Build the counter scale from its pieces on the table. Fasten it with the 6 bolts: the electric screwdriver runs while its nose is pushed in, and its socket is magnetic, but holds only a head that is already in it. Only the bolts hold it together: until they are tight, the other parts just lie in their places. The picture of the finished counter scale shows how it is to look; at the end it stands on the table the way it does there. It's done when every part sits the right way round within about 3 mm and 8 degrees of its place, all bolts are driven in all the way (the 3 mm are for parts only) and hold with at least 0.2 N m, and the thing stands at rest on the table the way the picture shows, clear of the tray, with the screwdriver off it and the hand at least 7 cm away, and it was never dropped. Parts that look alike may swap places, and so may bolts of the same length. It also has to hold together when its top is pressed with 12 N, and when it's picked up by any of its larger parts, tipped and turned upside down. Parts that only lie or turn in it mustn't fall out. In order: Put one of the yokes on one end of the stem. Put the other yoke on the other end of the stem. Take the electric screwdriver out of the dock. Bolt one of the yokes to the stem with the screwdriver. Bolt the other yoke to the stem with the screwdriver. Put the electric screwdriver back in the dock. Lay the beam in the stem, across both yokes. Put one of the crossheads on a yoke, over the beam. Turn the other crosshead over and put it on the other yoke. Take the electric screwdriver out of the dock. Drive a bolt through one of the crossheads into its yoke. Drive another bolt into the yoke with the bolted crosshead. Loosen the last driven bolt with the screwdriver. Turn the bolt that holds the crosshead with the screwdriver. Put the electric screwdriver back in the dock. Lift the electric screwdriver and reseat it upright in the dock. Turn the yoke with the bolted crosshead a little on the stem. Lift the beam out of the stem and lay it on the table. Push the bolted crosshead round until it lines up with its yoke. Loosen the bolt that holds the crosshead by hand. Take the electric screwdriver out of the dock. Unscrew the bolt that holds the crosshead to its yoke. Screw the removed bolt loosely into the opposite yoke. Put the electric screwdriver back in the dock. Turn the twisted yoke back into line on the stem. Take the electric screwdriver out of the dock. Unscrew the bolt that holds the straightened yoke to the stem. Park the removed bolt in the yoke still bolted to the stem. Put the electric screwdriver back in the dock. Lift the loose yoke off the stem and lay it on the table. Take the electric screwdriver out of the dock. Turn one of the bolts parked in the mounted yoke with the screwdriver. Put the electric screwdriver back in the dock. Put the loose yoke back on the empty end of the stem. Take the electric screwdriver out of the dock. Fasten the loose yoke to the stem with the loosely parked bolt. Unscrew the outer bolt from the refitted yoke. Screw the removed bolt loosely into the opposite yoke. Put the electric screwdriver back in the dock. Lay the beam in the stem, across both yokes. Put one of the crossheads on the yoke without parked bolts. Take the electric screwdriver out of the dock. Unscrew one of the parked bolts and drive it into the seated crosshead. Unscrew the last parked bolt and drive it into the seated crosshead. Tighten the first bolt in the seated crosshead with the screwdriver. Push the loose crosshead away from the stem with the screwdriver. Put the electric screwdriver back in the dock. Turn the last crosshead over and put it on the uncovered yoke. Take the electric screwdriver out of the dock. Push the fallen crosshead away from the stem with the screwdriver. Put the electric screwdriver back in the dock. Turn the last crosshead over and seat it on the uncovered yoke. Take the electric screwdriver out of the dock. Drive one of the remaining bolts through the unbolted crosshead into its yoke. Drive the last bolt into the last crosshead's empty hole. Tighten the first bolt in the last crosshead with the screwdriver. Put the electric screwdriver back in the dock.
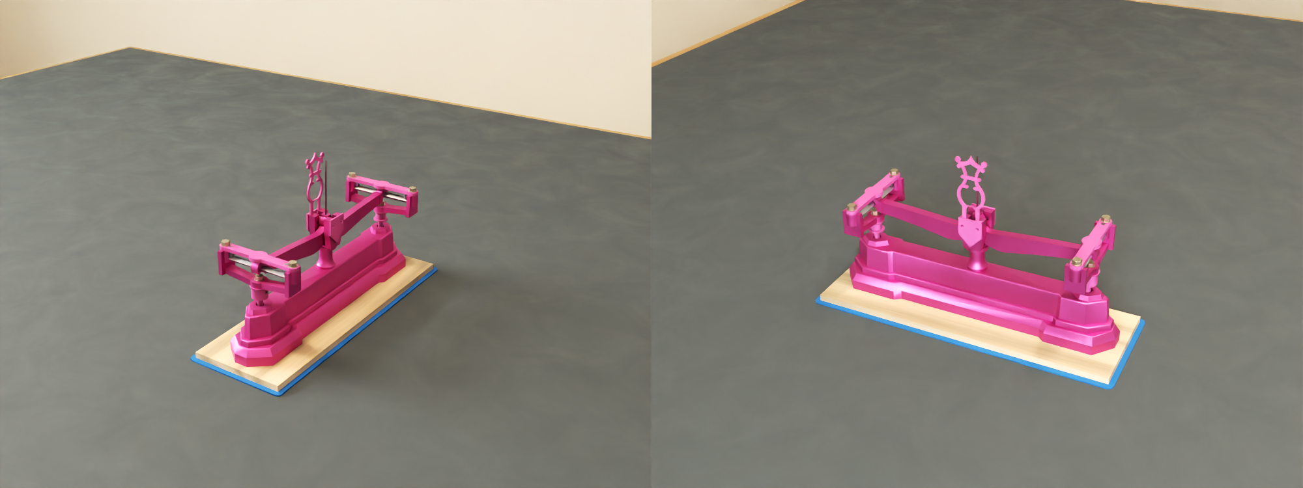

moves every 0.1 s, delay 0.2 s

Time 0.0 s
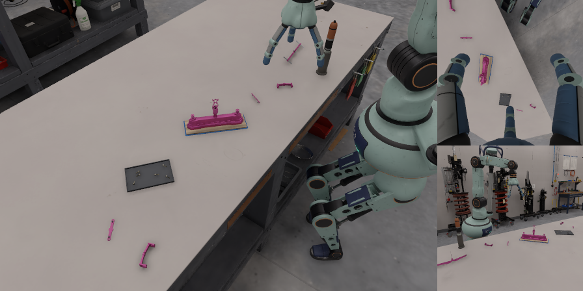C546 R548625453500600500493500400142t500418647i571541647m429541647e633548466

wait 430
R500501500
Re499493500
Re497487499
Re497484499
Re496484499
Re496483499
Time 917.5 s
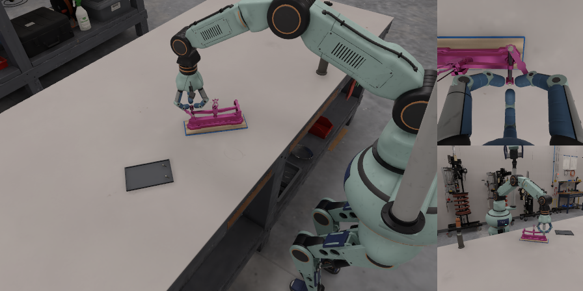C546 R472694479500600499406500534019t500482633i515509632m485509633e543593445

Rt500502499i498499499m503498498
Rt500504498i495497497m506497496
Rt500505497i493496496m507496495
Rt500503499i496498498m504498498
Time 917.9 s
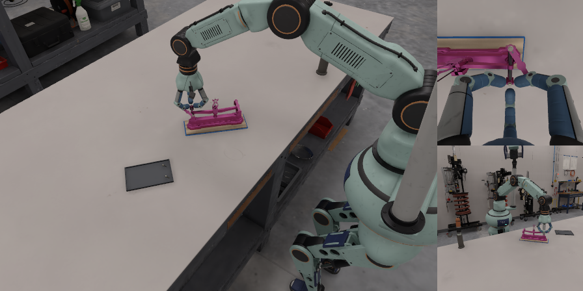C546 R472695479500600499406500534014t500485632i513507631m488507631e543593445

Rt500503499i497498499m503498499
Rt500501500i499500500m501500501
Rt500502499i498499500m502499500
Ri499499499
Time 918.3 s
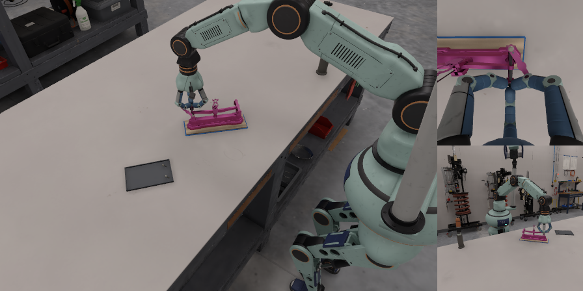C546 R472695479500600499406500534004t500488631i508505629m492505629e543593445

Rt500504499i497498499m503498499
R500500500
hold
Rt500505498i496498498m504498498
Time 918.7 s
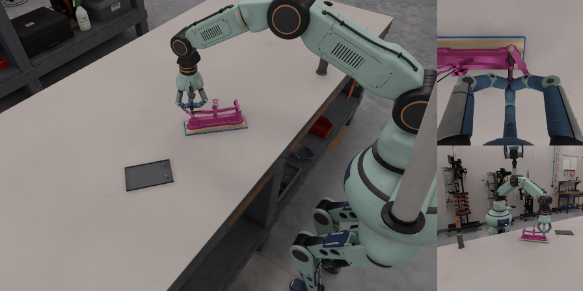C546 R472695479500600499406500534004t500488631i508504630m493504630e543593445

Rt500504499i497499499m503498499
Rt500504498i496498498m504498498
Rt500504497m505497497
hold
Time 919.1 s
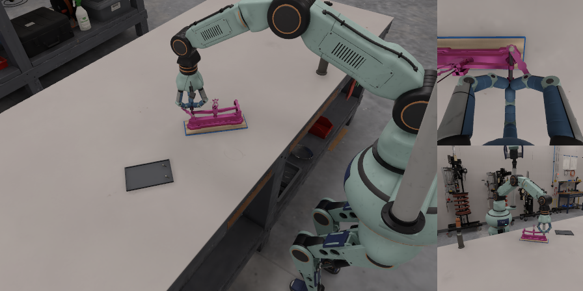C546 R473694479500600499406500534003t500489632i508505630m493504631e543593445

hold
Ri496498497
hold
hold
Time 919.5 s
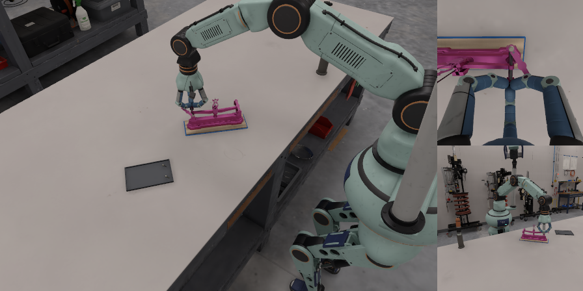C546 R473694479500600499406500534003t500488632i508505630m493504631e543593445

hold
hold
hold
Rm505498496
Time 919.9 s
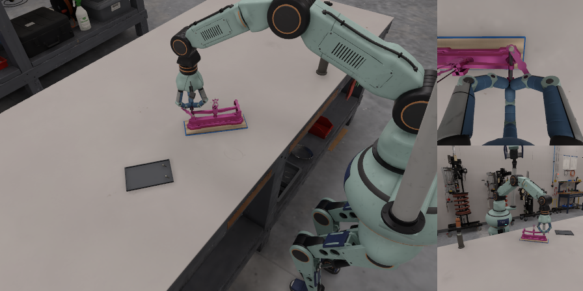C546 R473694479500600499406500534003t500488632i508505630m493504631e543593445

hold
hold
hold
Rm505498497
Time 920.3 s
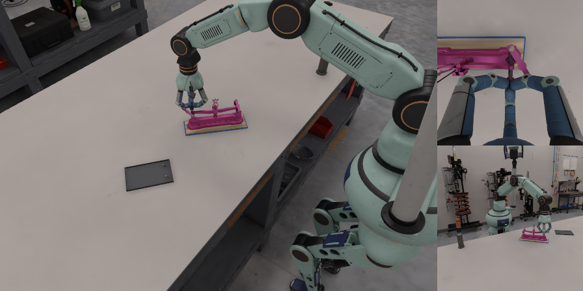C546 R473694479500600499406500534003t500488632i508505630m493504630e543593445

hold
hold
hold
hold
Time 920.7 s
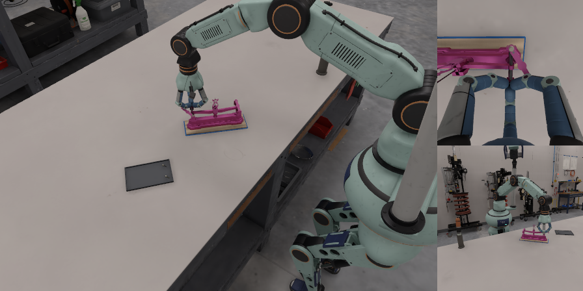C546 R473694479500600499406500534003t500488632i508505630m493504630e543593445

hold
hold
hold
hold
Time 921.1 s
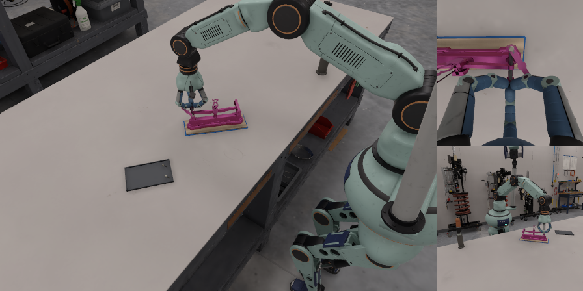C546 R473694479500600499406500534003t500488632i508505630m493504630e543593445

hold
hold
hold
hold
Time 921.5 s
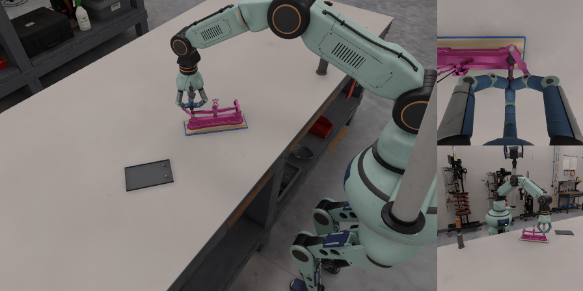C546 R473694479500600499406500534003t500488632i508505630m493504630e543593445

hold
hold
hold
hold
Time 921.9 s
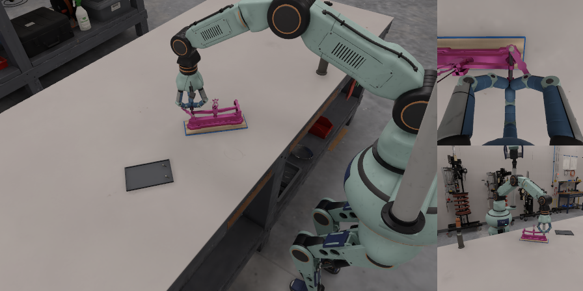C546 R473694479500600499406500534003t500488632i508505630m493504630e543593445

hold
hold
hold
hold
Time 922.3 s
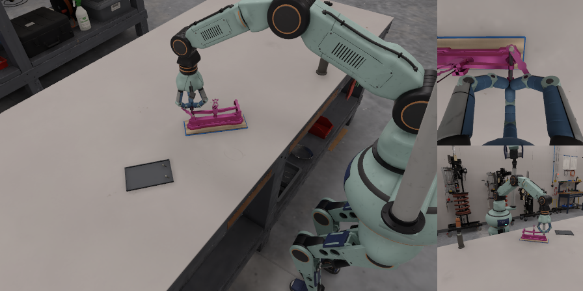C546 R473694479500600499406500534003t500488632i508505630m493504630e543593445

hold
hold
hold
Rm506499496
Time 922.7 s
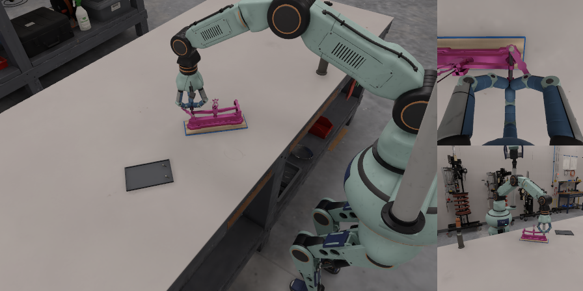C546 R473694479500600499406500534003t500488632i508505630m493504630e543593445

hold
hold
Rm505498497
hold
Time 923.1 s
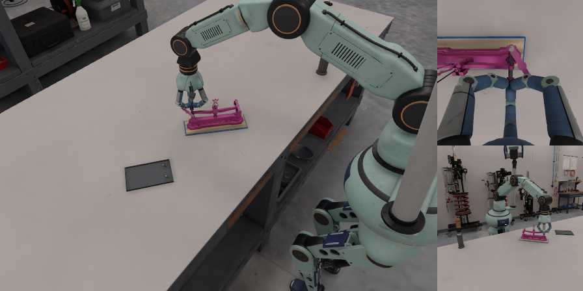C546 R473694479500600499406500534003t500488632i508505630m493505630e543593445

hold
hold
Ri495498497m505497497
hold
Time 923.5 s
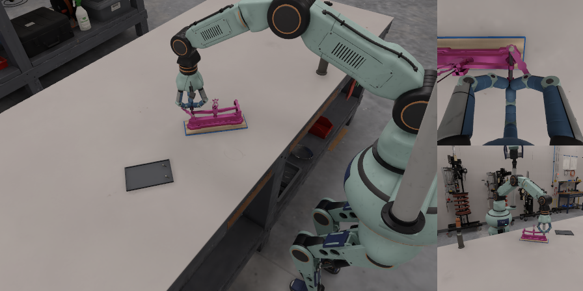C546 R473694479500600499406500534003t500488632i508505630m493505630e543593445

hold
hold
Rt500503498i497499498m503498498
Rt500504498i496498497m504497497
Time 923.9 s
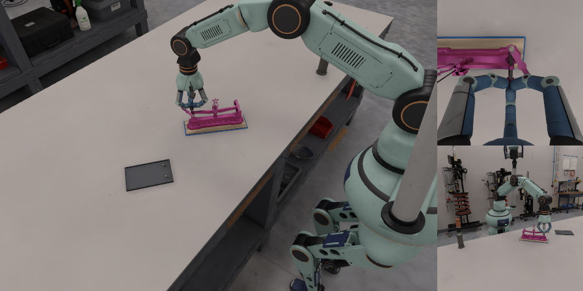C546 R473694479500600499406500534003t500488632i508505630m493505630e543593445

hold
Ri495498497
hold
hold
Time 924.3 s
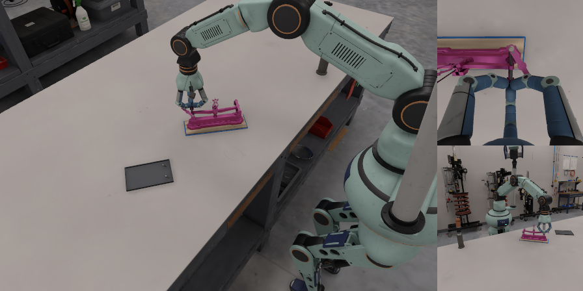C546 R473694479500600499406500534003t500488632i508505630m493505630e543593445

hold
hold
hold
hold
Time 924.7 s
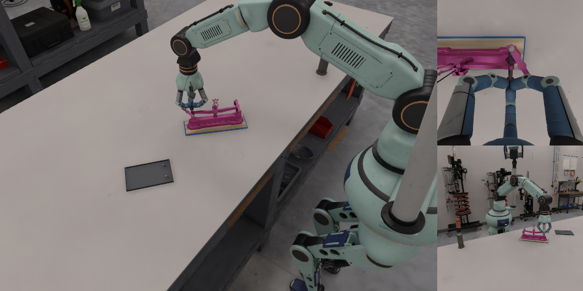C546 R473694479500600499406500534003t500488632i508505630m493505630e543593445

hold
hold
hold
hold
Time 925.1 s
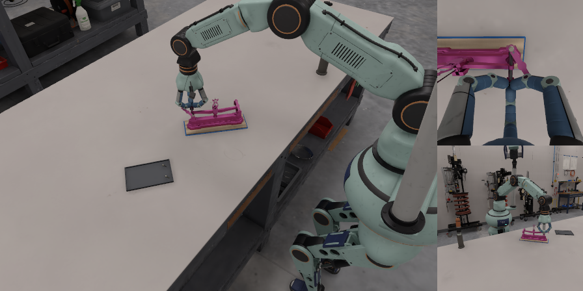C546 R473694479500600499406500534003t500488632i508505630m493505630e543593445

hold
hold
hold
hold
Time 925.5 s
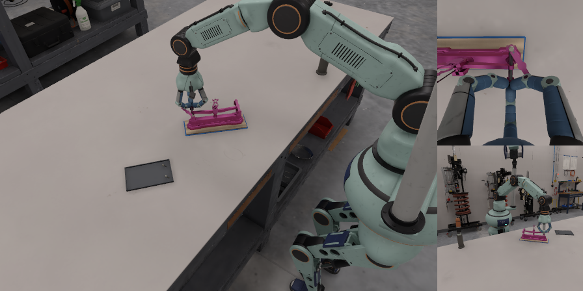C546 R473694479500600499406500534003t500488632i508505630m493505630e543593445

hold
Ri495499497
hold
hold
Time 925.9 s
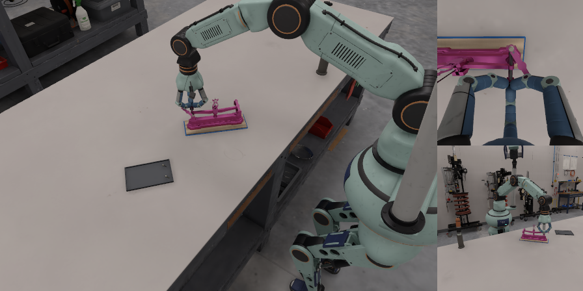C546 R473694479500600499406500534003t500488632i508505630m493505630e543593445

Rm504496497
hold
hold
hold
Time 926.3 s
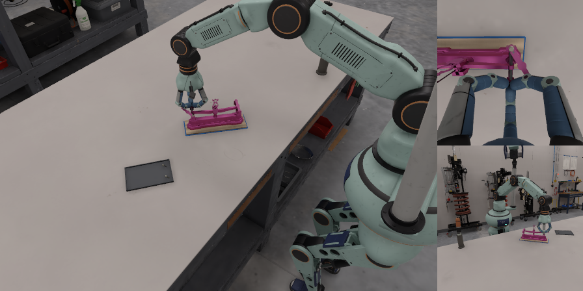C546 R473694479500600499406500534003t500488632i507505630m493504631e543593445

Ri496497497m505498497
Rm505498496
hold
hold
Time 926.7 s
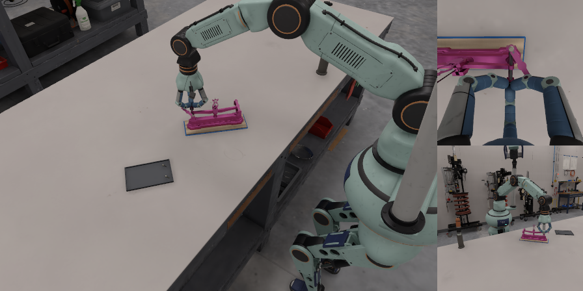C546 R473694479500600499406500534003t500488632i507506630m493504631e543593445

hold
hold
hold
Rm505498497
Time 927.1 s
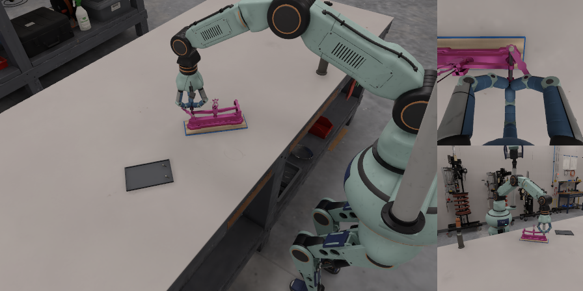C546 R473694479500600499406500534003t500488632i507505630m493504630e543593445

hold
hold
hold
hold
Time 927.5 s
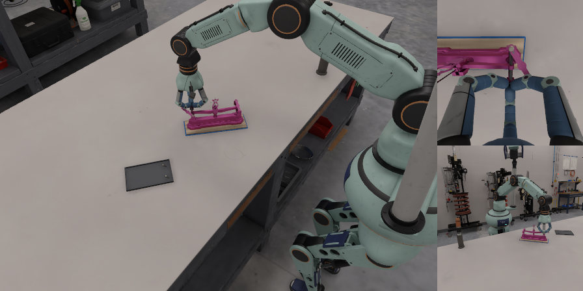C546 R473694479500600499406500534003t500488632i507505630m493504630e543593445

hold
Ri496496497
hold
hold
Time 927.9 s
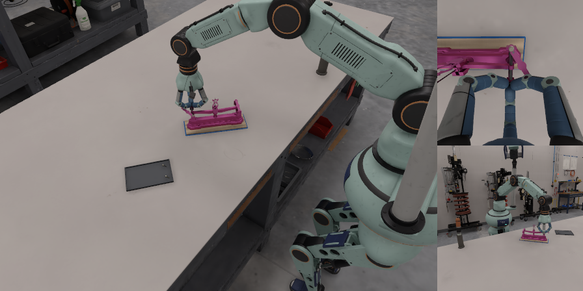C546 R473694479500600499406500534003t500488632i507505630m493504630e543593445

hold
Rm505499497
hold
hold
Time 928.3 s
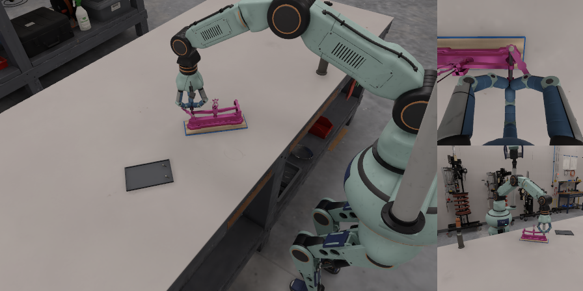C546 R473694479500600499406500534003t500488632i508505630m493504630e543593445

hold
hold
Rm505498497
hold
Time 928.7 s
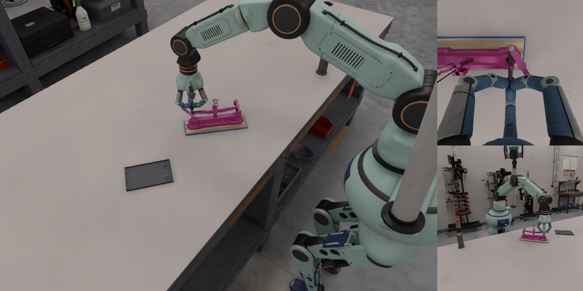C546 R473694479500600499406500534003t500488632i508505630m493505630e543593445

hold
hold
hold
hold
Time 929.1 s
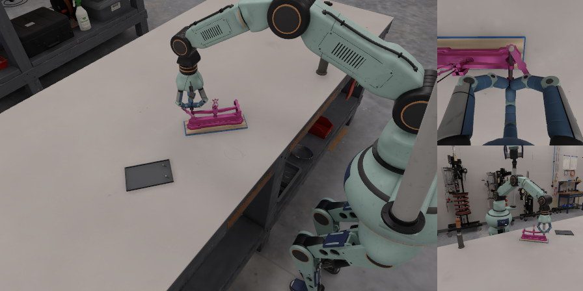C546 R472694479500600499406500534003t500488632i508505630m493505630e543593445

hold
hold
hold
hold
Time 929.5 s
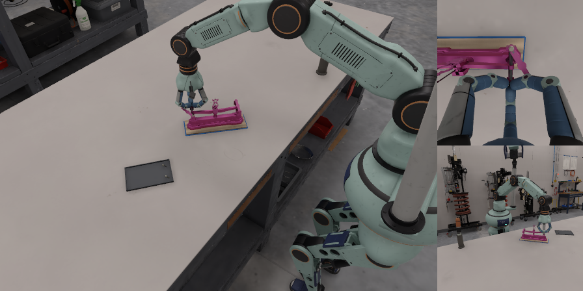C546 R472694479500600499406500534003t500488632i508505630m493505630e543593445

hold
hold
hold
hold
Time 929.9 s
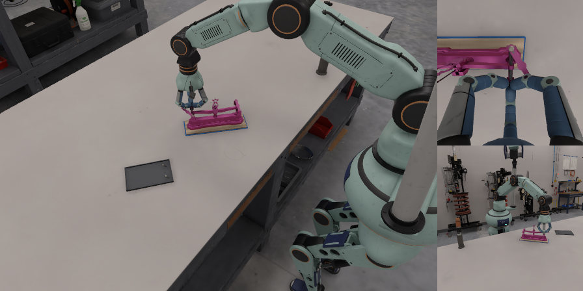C546 R472694479500600499406500534003t500488632i508505630m493505630e543593445

Rm504497497
hold
hold
Rt500505497
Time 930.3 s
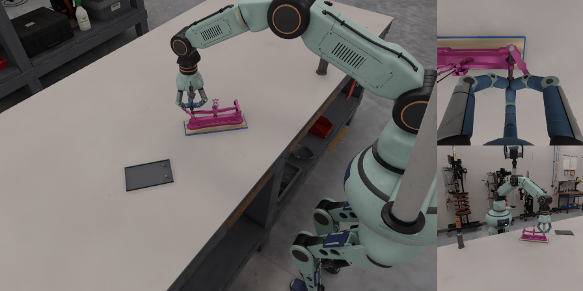C546 R472694479500600499406500534003t500488632i508505630m493505630e543593445

hold
hold
hold
hold
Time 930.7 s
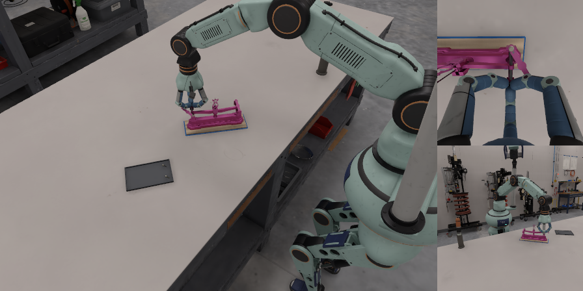C546 R472694479500600499406500534003t500488632i508505630m493505630e543593445

hold
hold
hold
hold
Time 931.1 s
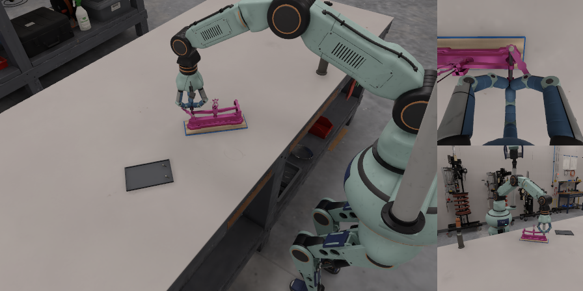C546 R472694479500600499406500534003t500488632i508505630m493505630e543593445

hold
hold
hold
hold
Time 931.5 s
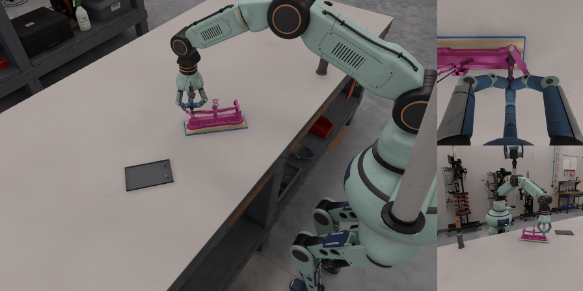C546 R472694479500600499406500534003t500488632i508505630m493505630e543593445

hold
hold
hold
hold
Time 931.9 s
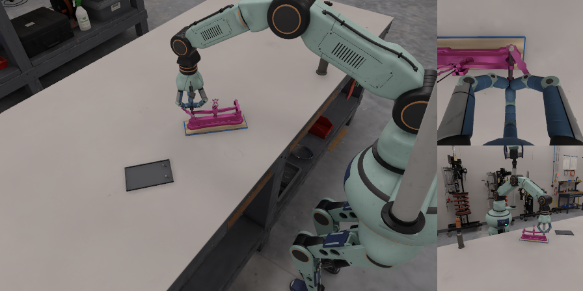C546 R472694479500600499406500534003t500488632i508505630m493505630e543593445

hold
hold
Ri496497496
hold
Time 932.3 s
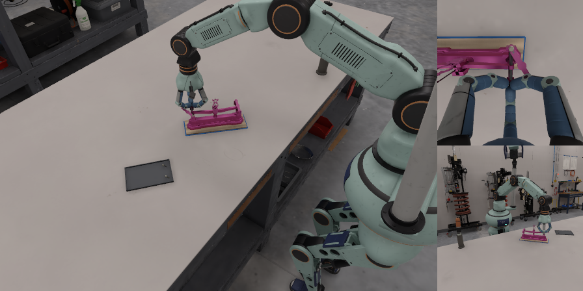C546 R472694479500600499406500534003t500488632i508505630m493505630e543593445

hold
hold
hold
hold
